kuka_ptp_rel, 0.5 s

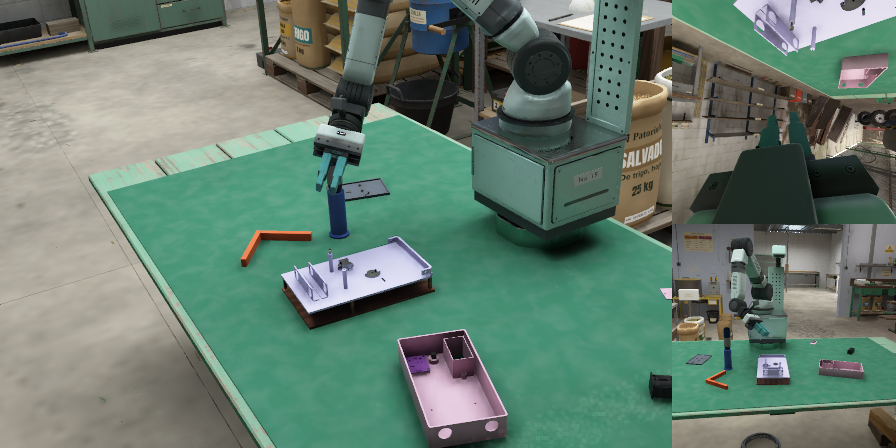R joints 30 39 8 125 102 50 0, 494 -51 230, 63 59 -50, -76 60 -26, 17. Camera 1069 1182 854, -38 -80 -46, -88 46 -8

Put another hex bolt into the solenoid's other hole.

PTP_REL {A1 -19.87, A2 -5.27, A3 -12.03, A4 -9.87, A5 -41.69, A6 -17.74, A7 44.59}
